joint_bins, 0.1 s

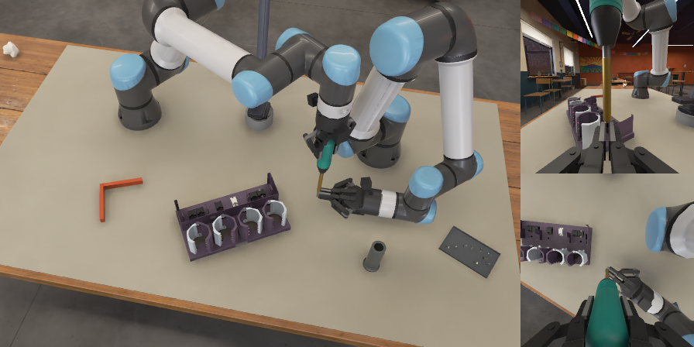R joints 55 32 51 83 90 18, 360 241 1092, -1 0 -100, -60 80 1, 36. L joints -41 13 139 61 41 -1, 359 263 892, 0 -100 1, -100 0 0, 3. Camera 1122 219 2011, -58 -11 -81, -19 98 0

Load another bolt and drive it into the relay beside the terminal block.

128 128 128 128 128 91 79 128 128 128 128 128 128 21
